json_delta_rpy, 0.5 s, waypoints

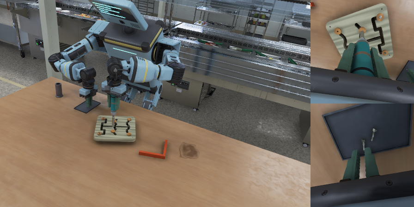R 419 -89 34, 0 1 -100, -100 2 0, 12. L 580 191 201, 0 0 -100, -1 -100 0, 30. Base. Camera 1470 762 838, -81 -32 -50, -42 90 11

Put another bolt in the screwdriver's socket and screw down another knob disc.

{"right": {"position": {"x": -0.2, "y": -1.0, "z": -3.0}, "rotation": {"roll": -0.1, "pitch": -0.2, "yaw": -1.2}}, "left": {"position": {"x": 0.1, "y": 0.0, "z": 1.1}, "grip": 0.01}, "base": {"forward": 0.1, "left": -0.1, "turn_left": 0.0}}
